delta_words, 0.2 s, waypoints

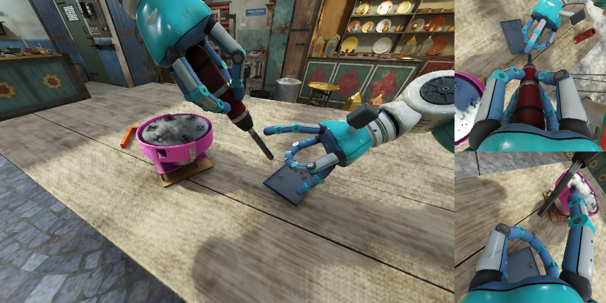R 114 194 221, -84 54 1, 12 17 98, 0, tips 0 -4 111, 75 0 122, 0 6 111, -75 0 122. L -1 70 219, 59 80 -2, 77 -57 -30, 23, tips 0 18 122, 20 0 122, 0 -18 122, -16 0 123. Base. Head 7 37. Camera 314, 0 60 80, 100 0 0

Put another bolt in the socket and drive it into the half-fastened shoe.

R near 1 tipaway 0 open 1t500507494i500500500m500489491r500500500 L right 17 away 1 tipaway 0 close 15t502478487i464497474m509534475r528496481 B500500500 E499500
